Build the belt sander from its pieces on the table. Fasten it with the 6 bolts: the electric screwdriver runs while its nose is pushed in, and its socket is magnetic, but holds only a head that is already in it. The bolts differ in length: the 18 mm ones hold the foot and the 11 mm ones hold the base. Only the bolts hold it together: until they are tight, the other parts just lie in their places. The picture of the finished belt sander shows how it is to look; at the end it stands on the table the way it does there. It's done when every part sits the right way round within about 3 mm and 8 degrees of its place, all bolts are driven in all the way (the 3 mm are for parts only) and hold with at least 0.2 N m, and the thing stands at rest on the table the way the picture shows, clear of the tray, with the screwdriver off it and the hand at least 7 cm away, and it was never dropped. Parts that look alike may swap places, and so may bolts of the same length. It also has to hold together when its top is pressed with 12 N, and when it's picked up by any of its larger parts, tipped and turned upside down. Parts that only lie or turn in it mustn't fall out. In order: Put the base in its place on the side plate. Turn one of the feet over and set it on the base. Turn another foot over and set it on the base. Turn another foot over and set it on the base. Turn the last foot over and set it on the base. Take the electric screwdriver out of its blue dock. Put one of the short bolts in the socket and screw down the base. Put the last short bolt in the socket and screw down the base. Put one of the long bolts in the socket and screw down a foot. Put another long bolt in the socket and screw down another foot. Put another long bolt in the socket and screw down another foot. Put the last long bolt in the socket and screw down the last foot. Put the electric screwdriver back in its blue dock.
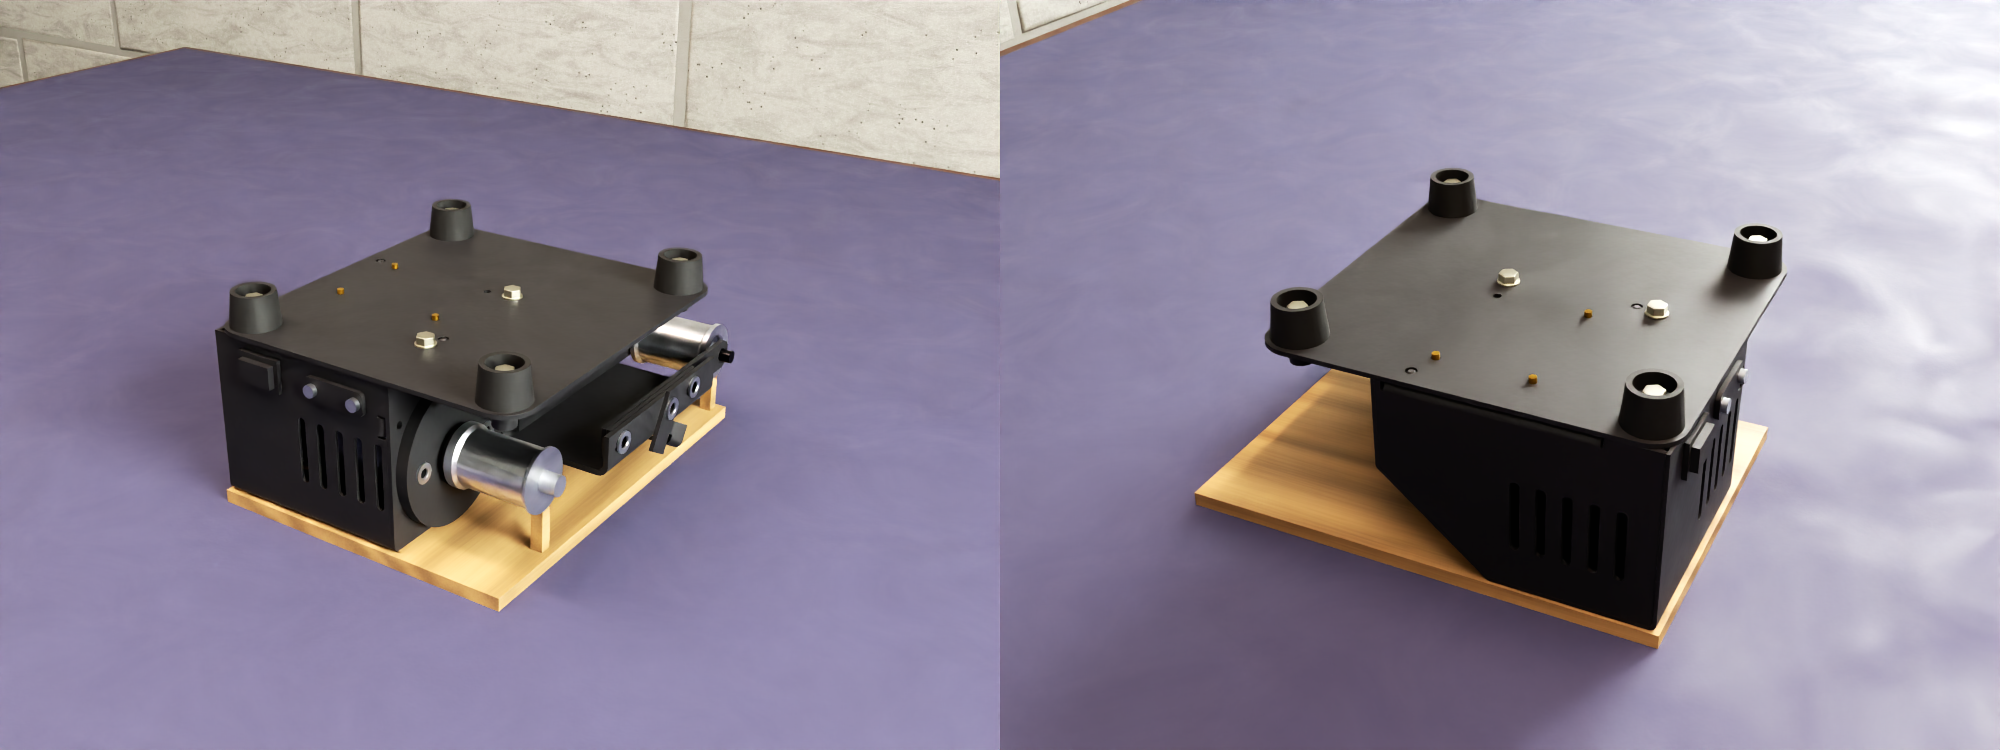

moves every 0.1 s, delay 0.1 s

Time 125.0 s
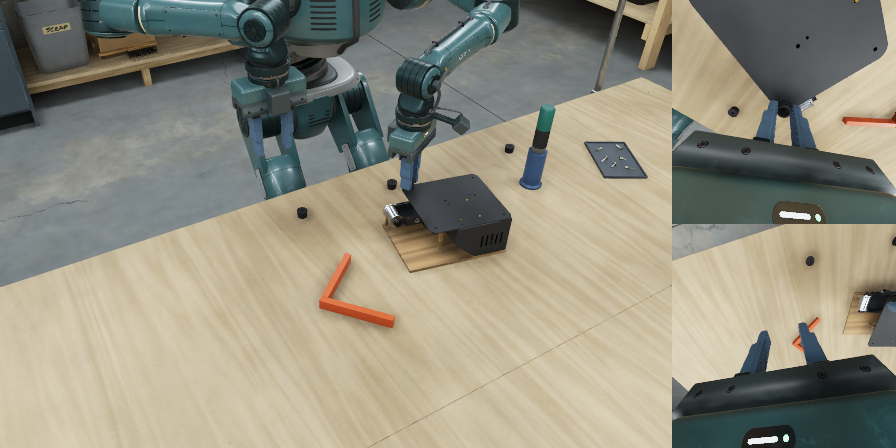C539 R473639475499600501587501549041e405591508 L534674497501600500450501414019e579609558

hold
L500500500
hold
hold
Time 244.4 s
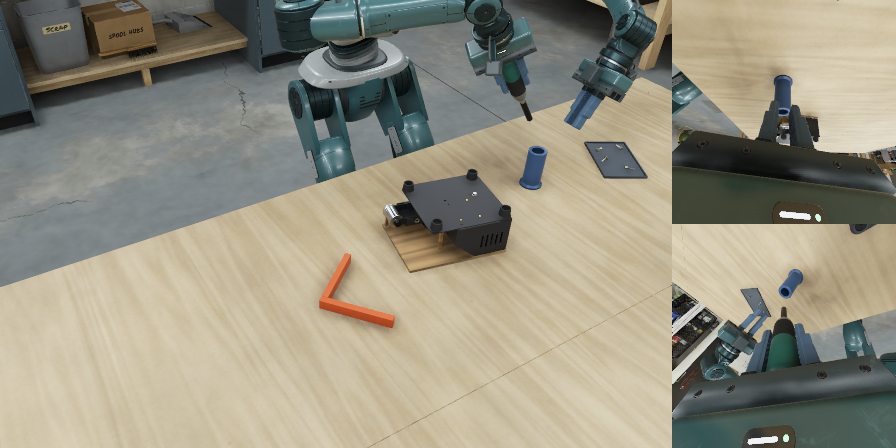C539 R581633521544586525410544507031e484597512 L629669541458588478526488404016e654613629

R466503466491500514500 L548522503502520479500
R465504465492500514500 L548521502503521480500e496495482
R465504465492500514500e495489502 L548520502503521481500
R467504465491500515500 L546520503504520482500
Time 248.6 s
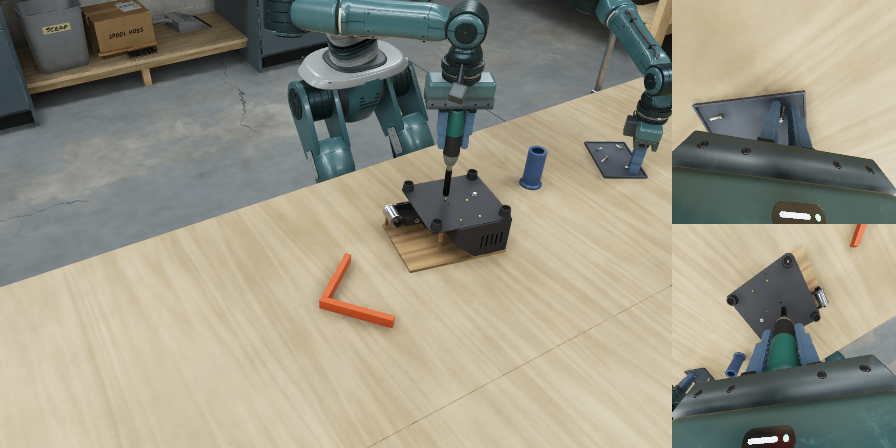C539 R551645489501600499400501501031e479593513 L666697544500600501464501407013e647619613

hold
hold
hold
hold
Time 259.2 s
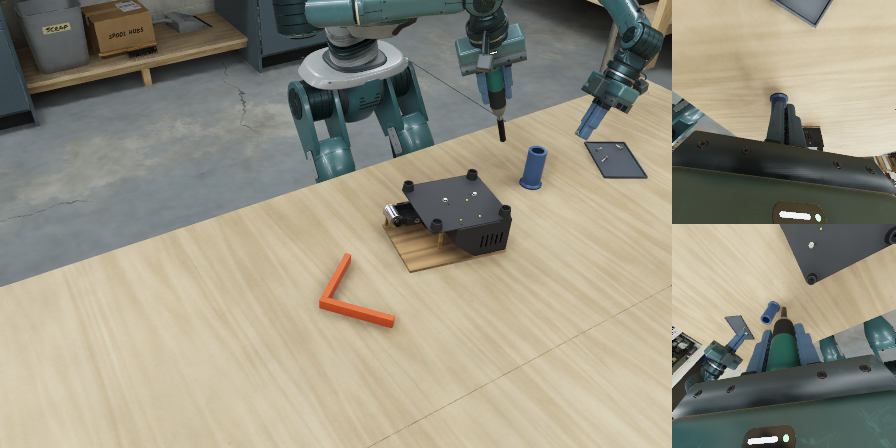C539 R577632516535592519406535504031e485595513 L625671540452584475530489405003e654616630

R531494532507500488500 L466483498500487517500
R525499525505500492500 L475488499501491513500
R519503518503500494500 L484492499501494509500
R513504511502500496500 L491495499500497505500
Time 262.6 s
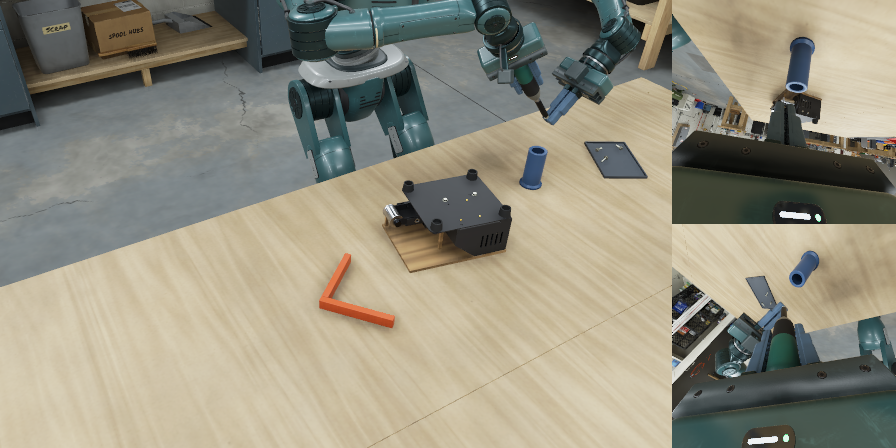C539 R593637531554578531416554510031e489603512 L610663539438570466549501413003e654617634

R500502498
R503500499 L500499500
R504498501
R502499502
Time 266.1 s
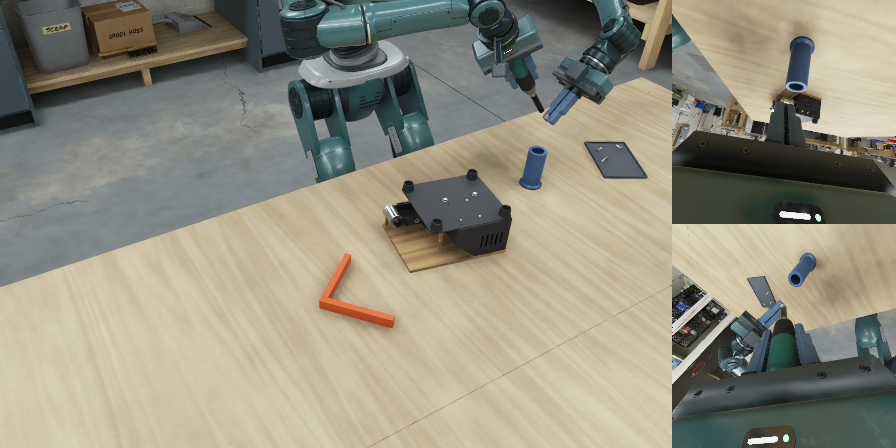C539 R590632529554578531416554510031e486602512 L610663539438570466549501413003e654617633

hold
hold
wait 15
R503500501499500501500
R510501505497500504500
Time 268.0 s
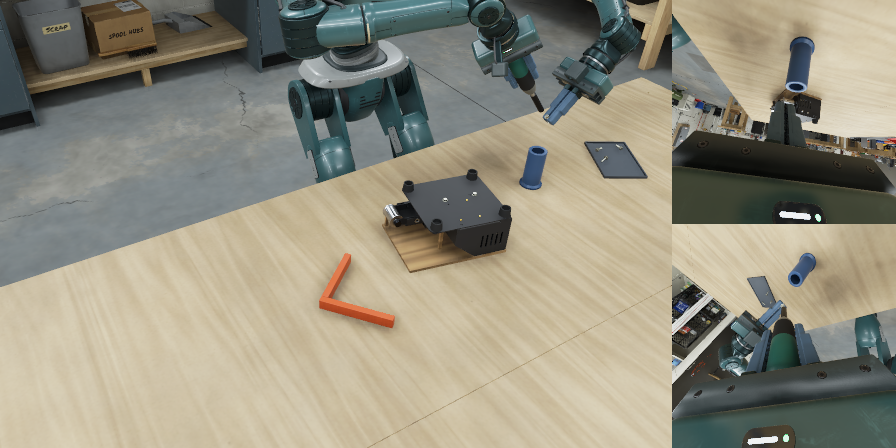C539 R590632529554579530416553510031e487601512 L610663539438570466549501413003e654617633

R515503508496500507500
R516503508496500507500
R512502506496500505500
R506501503
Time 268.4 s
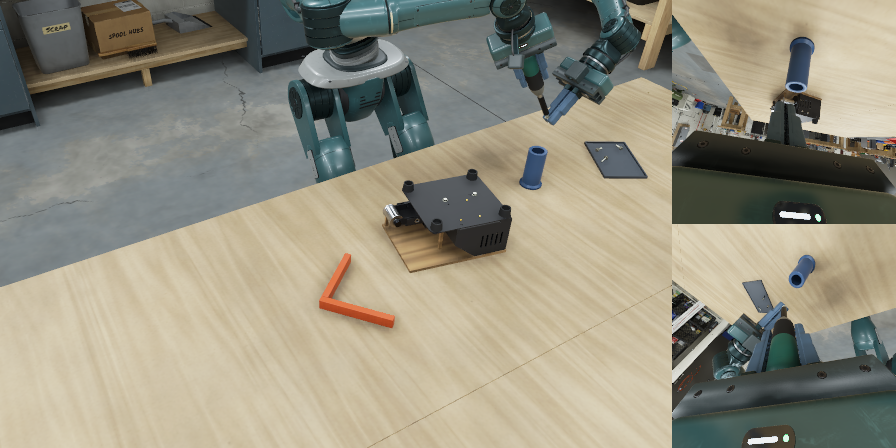C539 R597634532546585526411545507031e497598514 L610663539438570466549501413003e654617633

R502502502
R499502501501500500500
R498502501
R499502499
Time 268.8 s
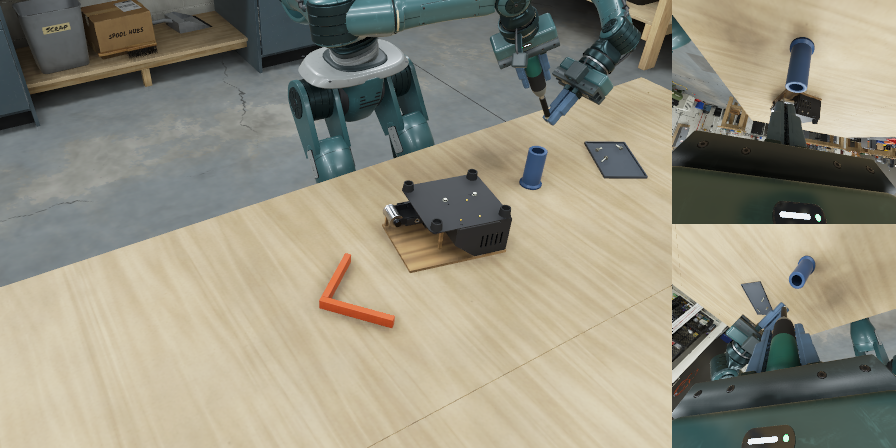C539 R597635533545585526411545507031e498598514 L610663539438570466549501413003e654617633

R501502498
R503501499
R503500502
R502500504 L499498500
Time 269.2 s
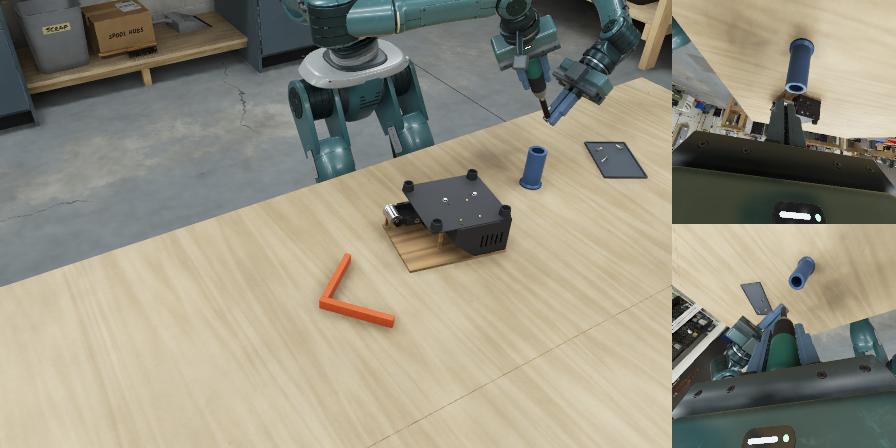C539 R597635532545586526411544507031e499598514 L610663539438571466549501413003e654617633

R501501504
R500503502
hold
R501503501
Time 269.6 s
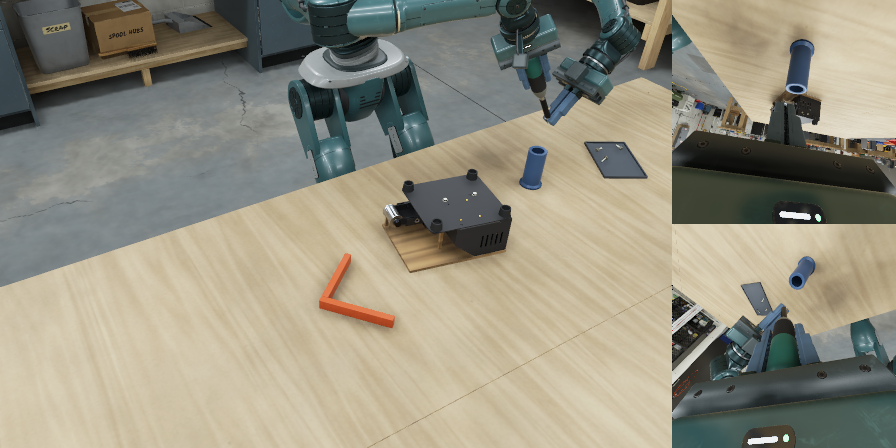C539 R597635533545586525411545507031e498598514 L610663540438571466549501413003e654617634

R502503502
R502504502
R502505503
R502505503
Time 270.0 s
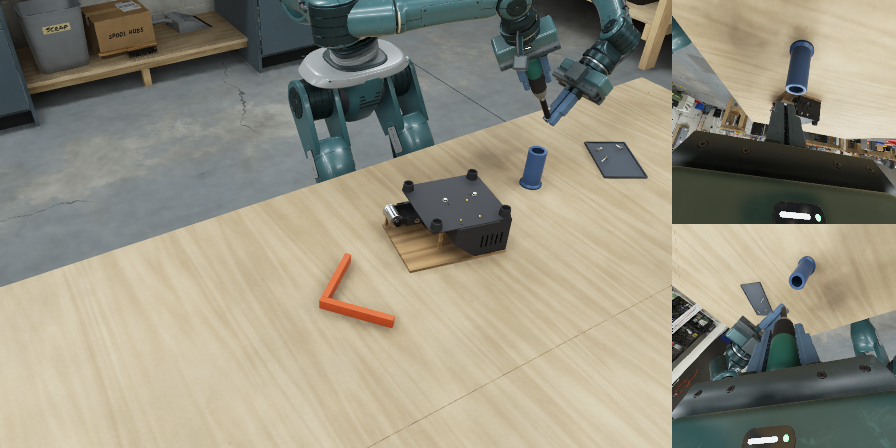C539 R598636533545586526411545507031e499598514 L610664540438571466549501413003e654617634

R503505503
hold
hold
hold
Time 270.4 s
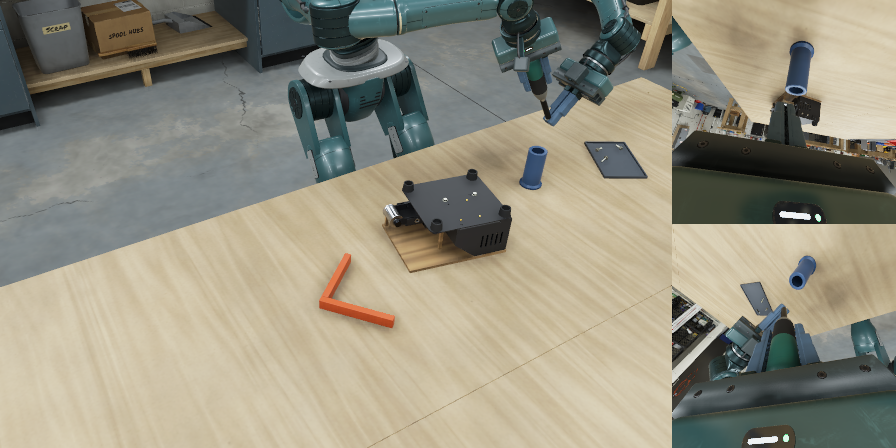C539 R598636533545585526411545507031e499599514 L610664540438571466549501413002e654617633

R500502502
R498498501
R498496500
hold
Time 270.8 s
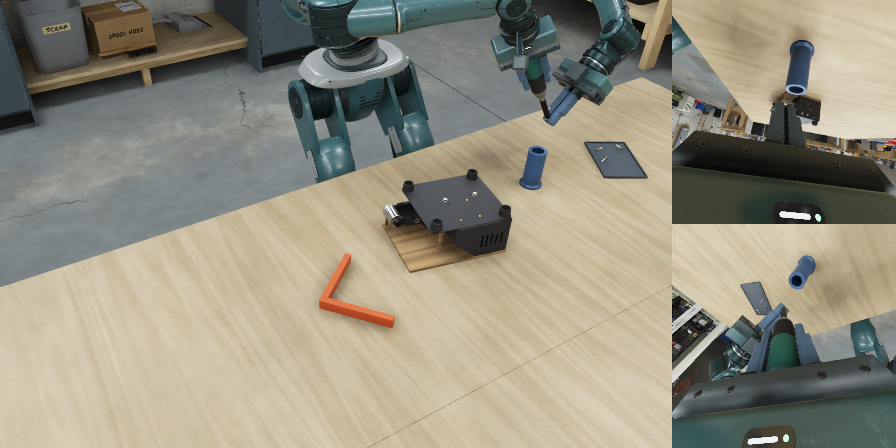C539 R597635533545586526411545507031e498598514 L610663539438571466549501413003e654617633

hold
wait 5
R499498501
R498496500
R496492497
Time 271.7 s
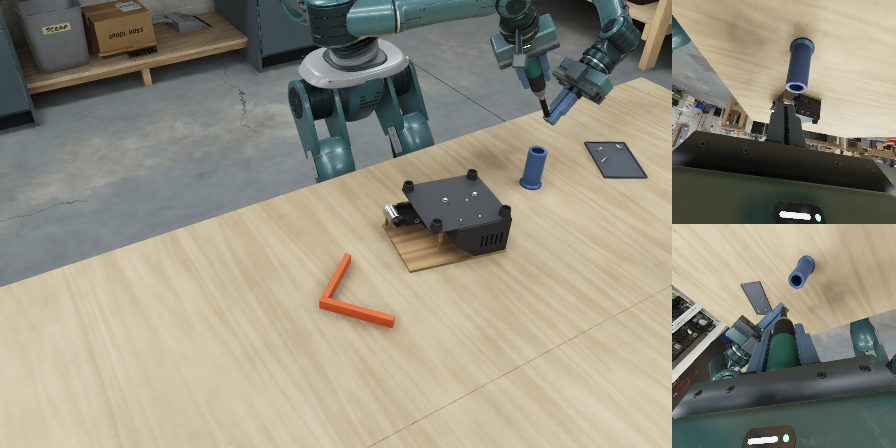C539 R597635533545586526411545507031e498598514 L610662539438570466549501413003e654617633

R494488495
R494488496
R495491498
R498495499
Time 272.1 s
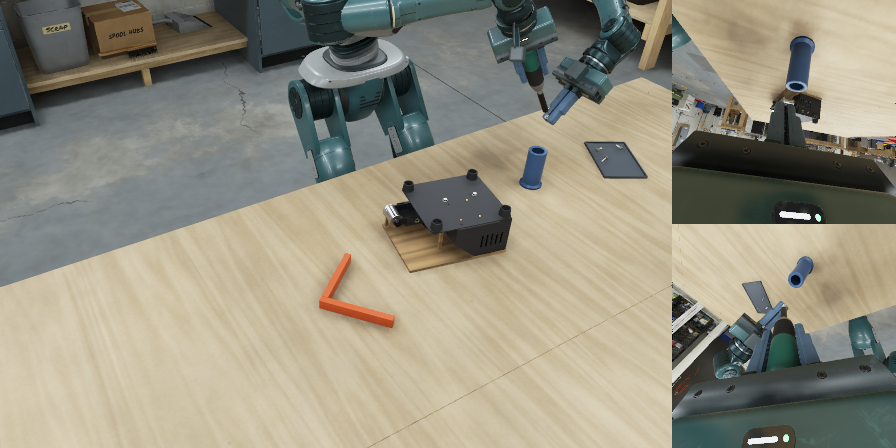C539 R594631531545585526411545507031e496596514 L610663539438570466549501413003e654617633

L500501500
hold
R500499500
hold
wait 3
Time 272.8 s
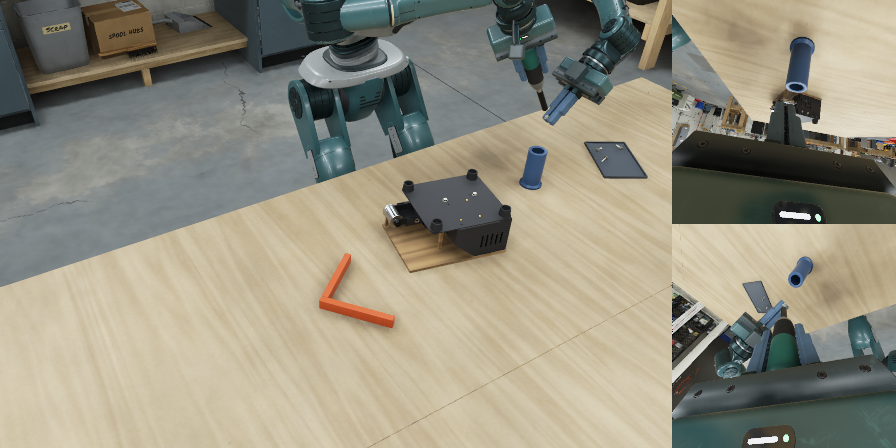C539 R594630531545585526411545507031e496596514 L610663539438570466549501413003e654617633

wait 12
R500502500500500499500
R501507501501500498500e497503499
R502510502502500497500
R502510502502500497500
R502508501501500497500
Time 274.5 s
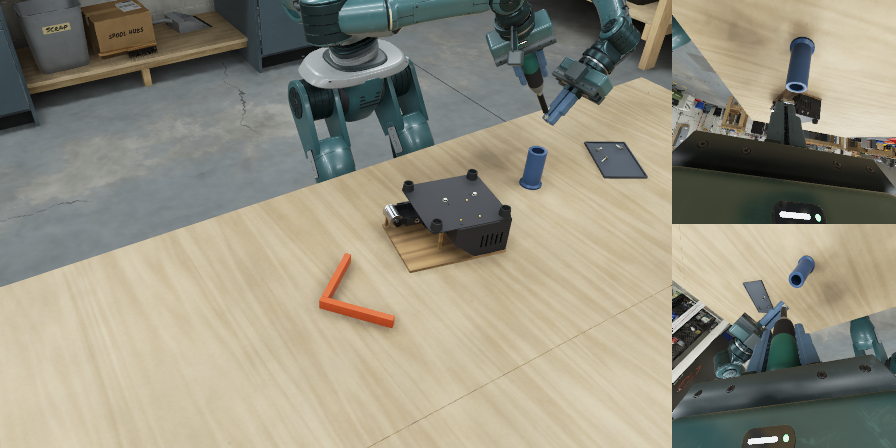C539 R595633532548584527412547508031e495599513 L610663539438570466549501413003e654617633

R502505501 L500499501
R501502502
R500502502
R499502500
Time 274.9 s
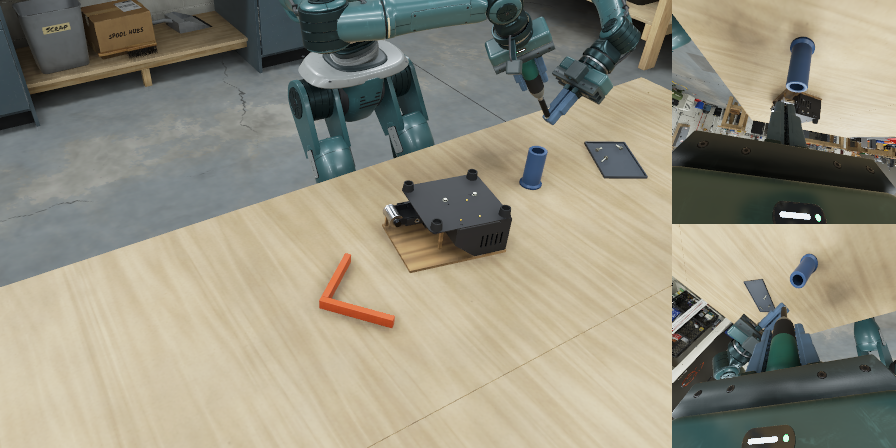C539 R596636532549582528413549508031e494600513 L610663539438570466549501413003e654617634

R499502498
R501501498
R503500500
R503500502
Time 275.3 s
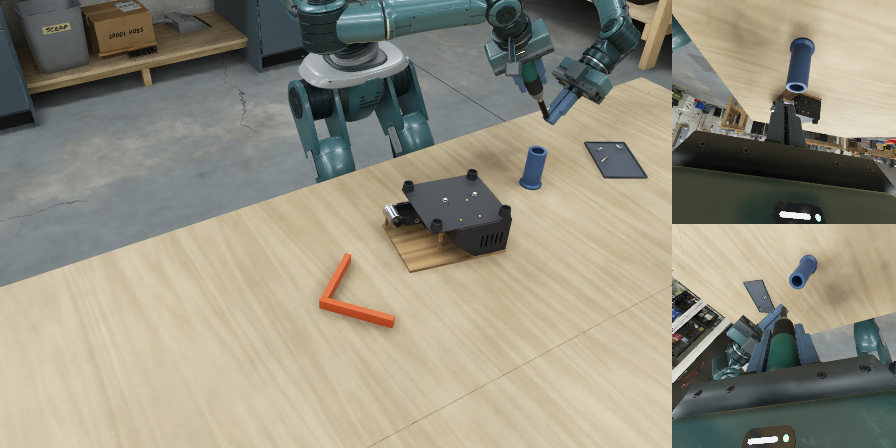C539 R596636532549582528413549508031e495600513 L610663539438570466549501413003e654617634

R502500503
R500501502
R500502502
R500503501
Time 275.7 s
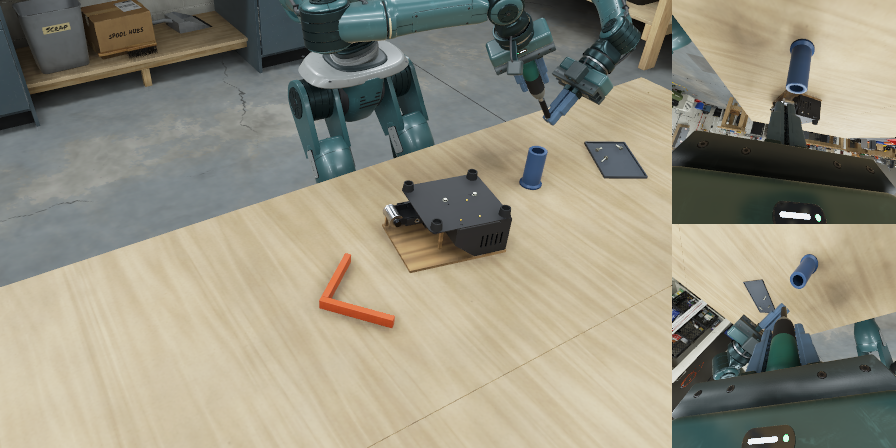C539 R596636532549582527413549508031e495600513 L610663540438571466549501413003e654617634

R501504501
R502504501
R503505502
R503506502
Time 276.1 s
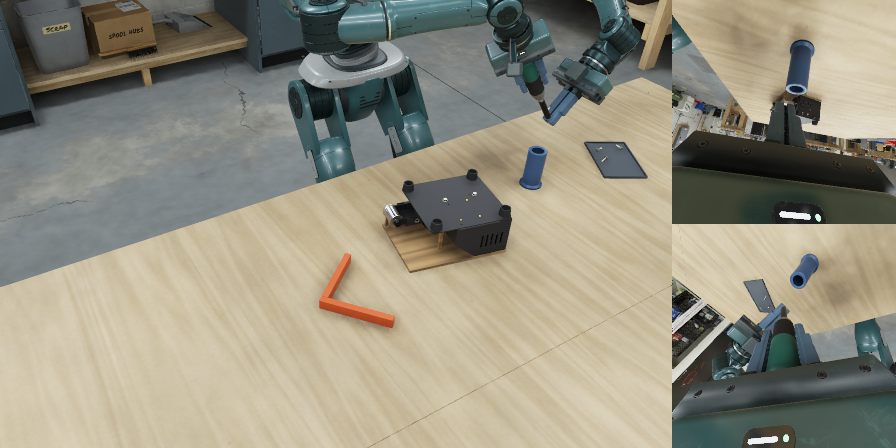C539 R596637532549582528413549508031e495601513 L610663540438571466549501413003e654617634

R503506502
R502505503 L498496498
hold
L497496497
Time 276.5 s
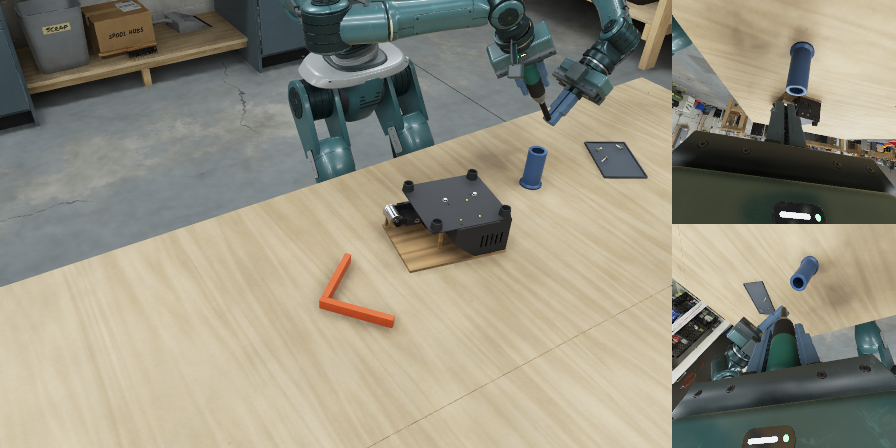C539 R597638532549583527413549508031e496601513 L610664540438571467549501413003e654617634

L497495497
R500502501
R498498500 L498495498
R498497500
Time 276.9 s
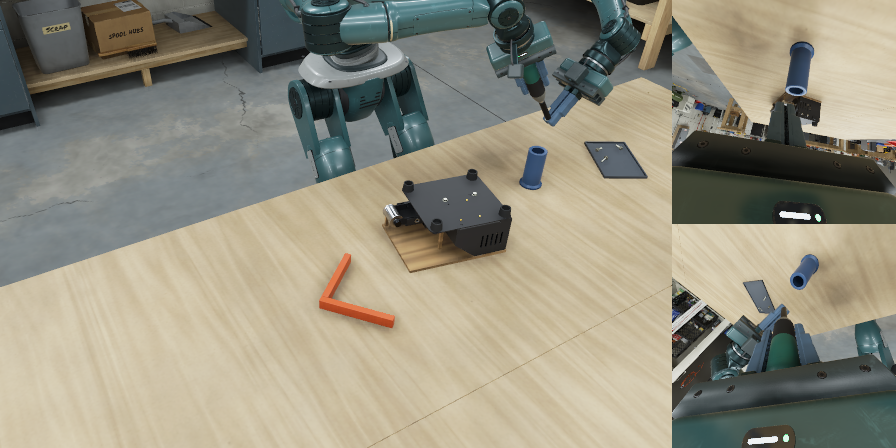C539 R597637532549583527413549508031e495601513 L610664540438571466549501413002e654617633

hold
hold
hold
hold
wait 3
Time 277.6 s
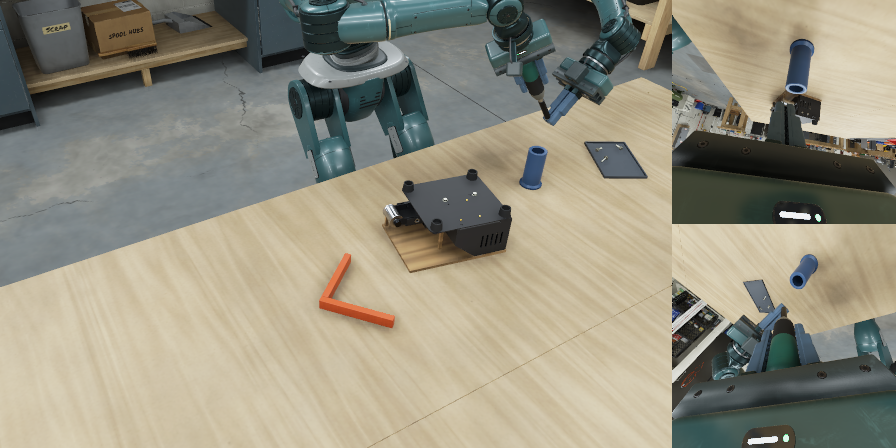C539 R596636532549582528413549508031e495600513 L610663539438571466549501413002e654617634

R500500501
R498497500
R496493499
R494489497
R494488496
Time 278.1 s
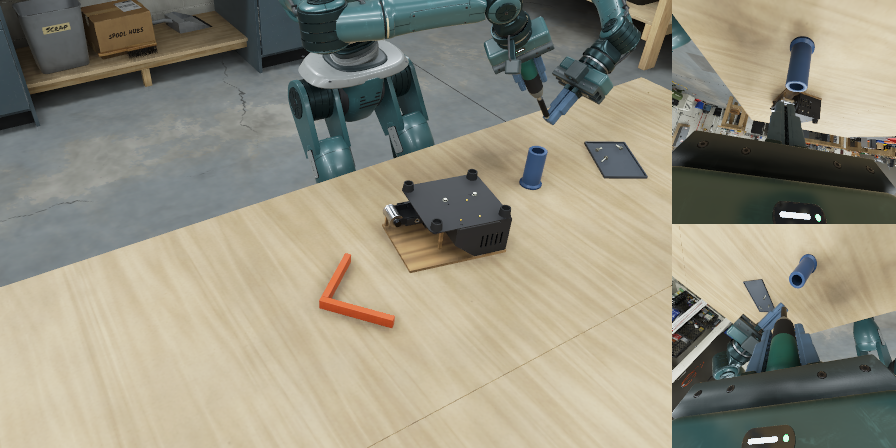C539 R594634532549582528413549508031e493599513 L610663539438570466549501413002e654617633

R495491497
R497495498 L500501500
R498497499
hold
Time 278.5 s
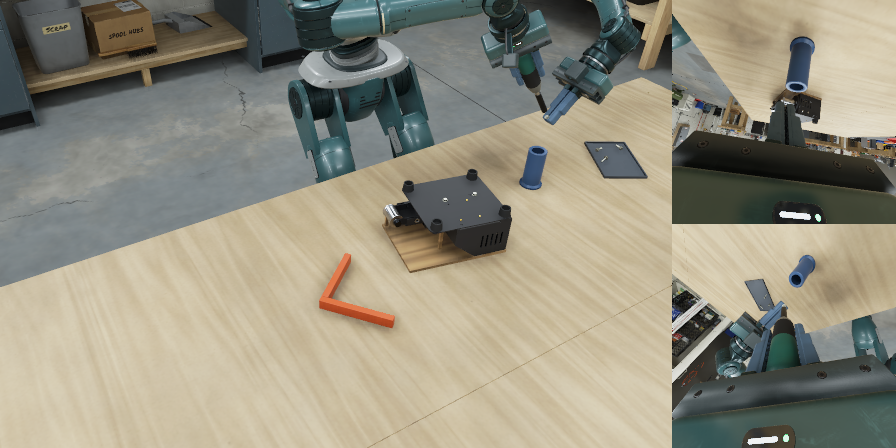C539 R593632531549583528413549508031e492599513 L610663539438570466549501413002e654617633

R500499500
hold
hold
hold
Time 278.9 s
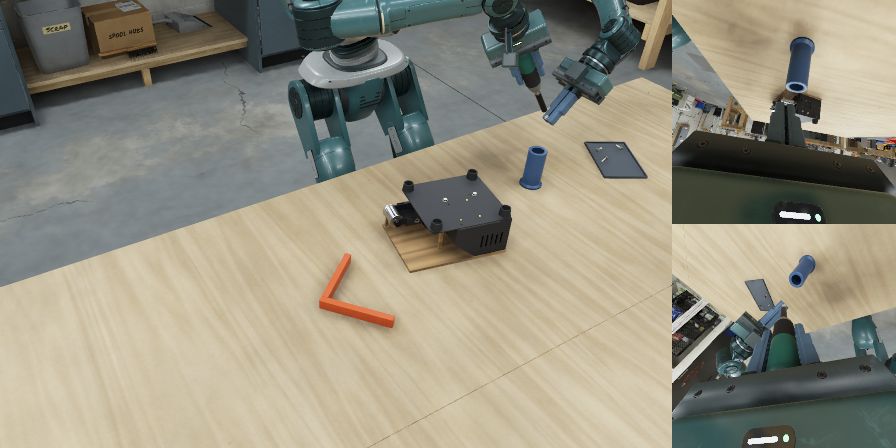C539 R593632531549582528413549508031e492599513 L610663539438570466549501413002e654617633

hold
hold
hold
hold
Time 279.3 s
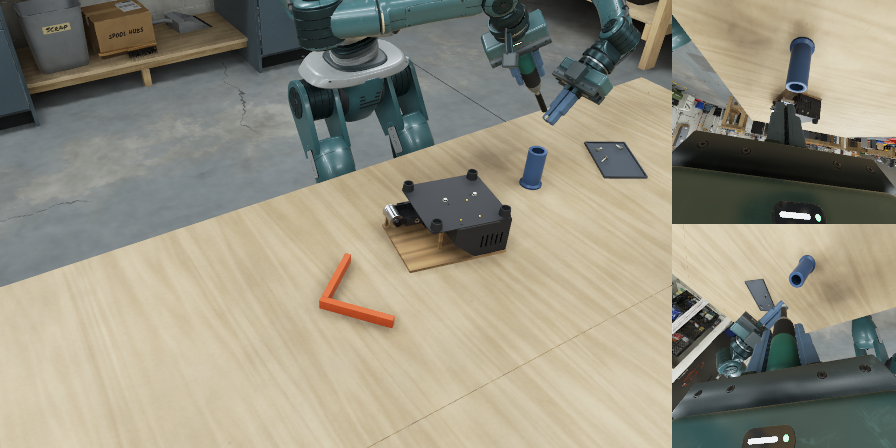C539 R593632531549582528413549508031e492599513 L610663539438570466549501413003e654617633

hold
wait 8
R501503501501500499500
R502507502502500497500
R502509502502500496500
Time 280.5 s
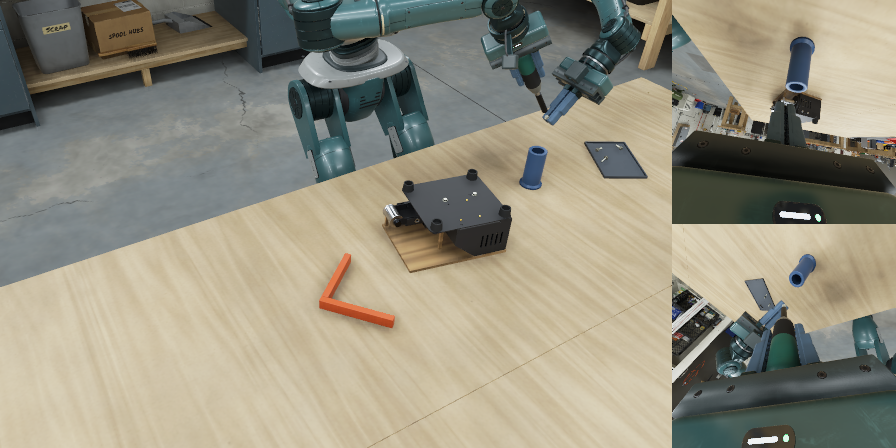C539 R593633531551581529414551509031e492600513 L610663539438570466549501413003e654617633

R502508501502500497500
R502505501
R502502501
R501502502
